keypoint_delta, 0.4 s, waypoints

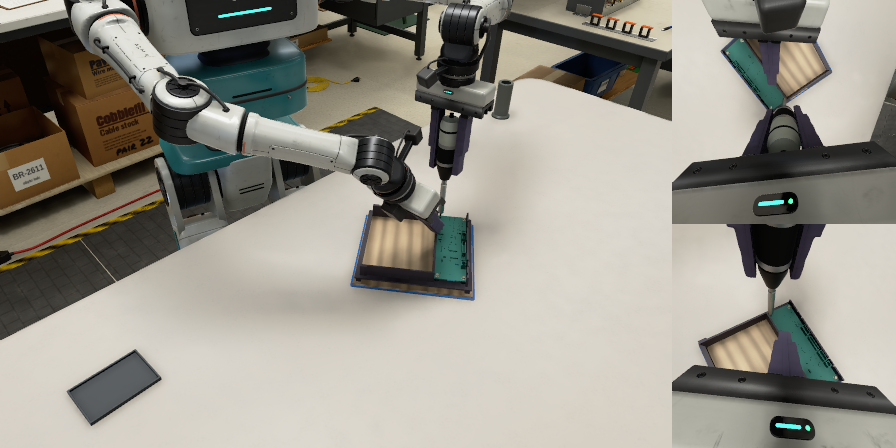R 180 664 860, 49 78 38, 66 -6 -74, 0. L 199 566 921, 0 100 -1, -80 1 60, 37. Base. Camera 718, -1 61 79, 100 1 0

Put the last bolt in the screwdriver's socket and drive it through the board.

R500508500500500500500500500 L503502499514500489488500509
